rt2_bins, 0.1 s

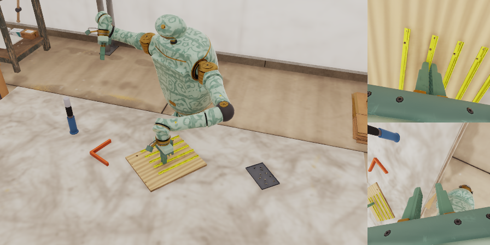R 416 -307 274, 34 24 -91, -36 -86 -36, 26. L 541 372 31, 0 -1 -100, -17 -99 1, 3. Base. Camera 1319 1359 1240, -53 -58 -61, -74 68 0

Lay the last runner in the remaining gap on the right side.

0 128 128 128 128 128 128 195 128 128 127 128 128 128 247 128 128 128
